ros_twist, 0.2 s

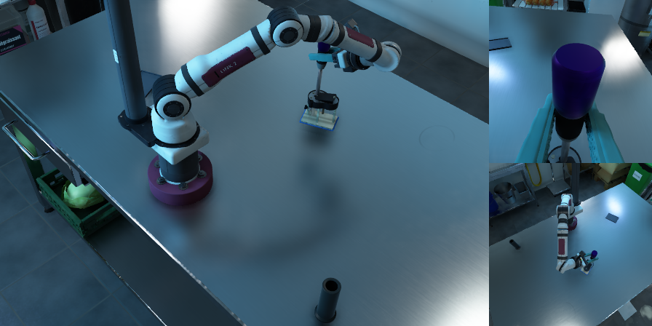R 454 -63 221, 8 88 -46, 100 -9 1, 29. Camera -563 -808 1102, 48 49 -73, 72 -70 1

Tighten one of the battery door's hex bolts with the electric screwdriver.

twist: {linear: {x: 0.003, y: 0.003, z: -0.003}, angular: {x: 0.00, y: 0.00, z: 0.00}}
gripper: {position: 0.000}
